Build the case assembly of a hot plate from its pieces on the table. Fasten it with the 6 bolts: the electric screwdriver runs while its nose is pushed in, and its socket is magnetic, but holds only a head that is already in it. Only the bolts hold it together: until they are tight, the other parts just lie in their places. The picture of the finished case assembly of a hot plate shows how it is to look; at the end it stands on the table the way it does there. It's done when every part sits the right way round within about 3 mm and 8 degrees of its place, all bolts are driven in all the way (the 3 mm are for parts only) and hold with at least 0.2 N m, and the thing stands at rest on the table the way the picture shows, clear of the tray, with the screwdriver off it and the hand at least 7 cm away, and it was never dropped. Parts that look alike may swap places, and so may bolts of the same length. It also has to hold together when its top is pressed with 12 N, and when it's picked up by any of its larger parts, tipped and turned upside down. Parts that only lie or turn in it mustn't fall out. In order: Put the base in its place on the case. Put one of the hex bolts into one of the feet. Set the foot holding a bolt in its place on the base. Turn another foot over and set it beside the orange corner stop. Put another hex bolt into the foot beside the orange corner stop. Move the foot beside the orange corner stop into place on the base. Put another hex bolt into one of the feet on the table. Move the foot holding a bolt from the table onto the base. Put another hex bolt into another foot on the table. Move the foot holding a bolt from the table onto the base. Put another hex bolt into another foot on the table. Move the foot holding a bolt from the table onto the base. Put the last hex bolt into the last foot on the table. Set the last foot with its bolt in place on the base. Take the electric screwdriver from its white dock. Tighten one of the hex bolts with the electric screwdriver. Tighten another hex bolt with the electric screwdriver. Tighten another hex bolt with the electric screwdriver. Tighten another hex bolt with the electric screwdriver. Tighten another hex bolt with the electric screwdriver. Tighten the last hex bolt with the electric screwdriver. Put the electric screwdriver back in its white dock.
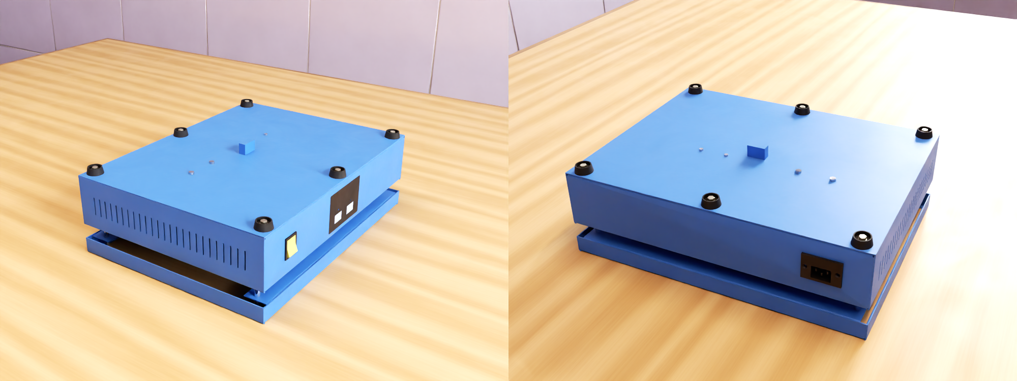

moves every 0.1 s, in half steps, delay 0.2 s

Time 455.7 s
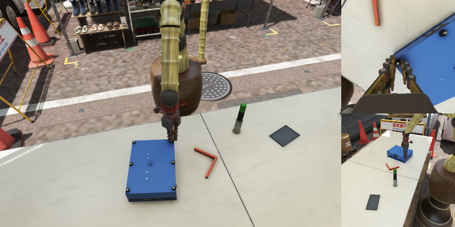C545 R493714419499600499449499414014e498563486

hold
hold
R501498503500500500511
hold
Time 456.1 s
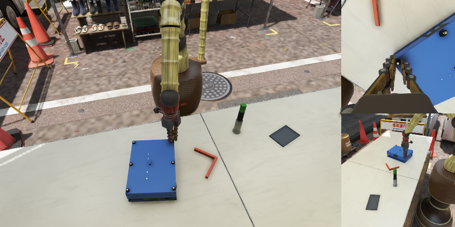C545 R493714419499600499449499414014e498563486

hold
hold
hold
hold
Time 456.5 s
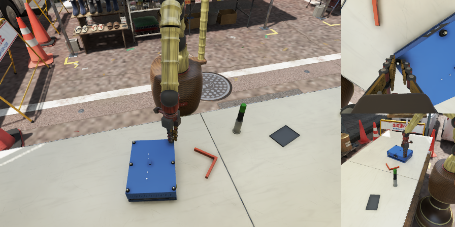C545 R493714419499600499449499414015e498563486

hold
hold
hold
hold
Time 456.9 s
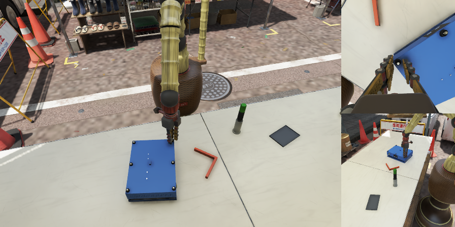C545 R493715419499600499449499414025e498563486

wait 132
R499492502
R499480502e502488494
R501462503e502470494
R502446501e501454491
R501440503e501446491
R500434500e501442491
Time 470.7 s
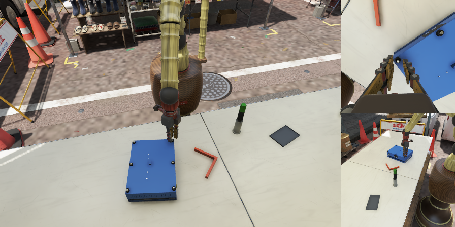C545 R493710419499600499449499414025e498560487

R499432502e500440493
R501436503e500444493
R501446503e501452491
R501460503
